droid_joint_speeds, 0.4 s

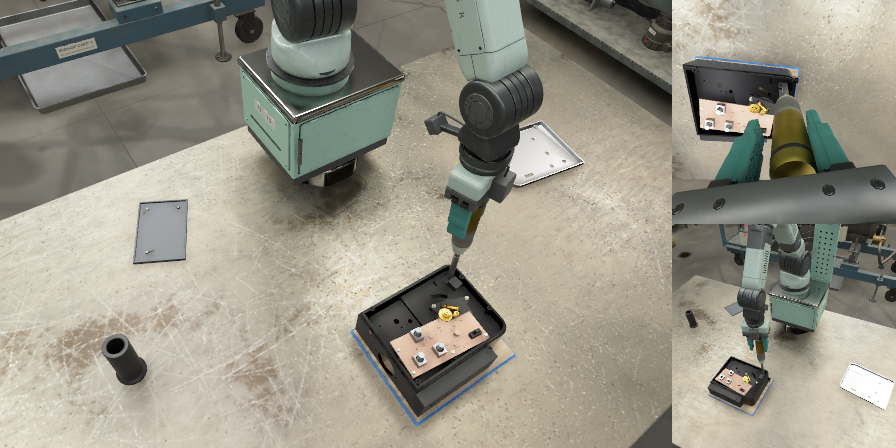R joints 8 24 9 121 0 31 -14, 416 -14 233, 8 7 -99, -27 96 4, 46. Camera 662 -489 829, -46 40 -80, 57 82 8

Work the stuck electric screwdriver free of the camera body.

[0.09, 0.03, 0.09, -0.04, -0.03, 0.04, -0.26, 0.51]
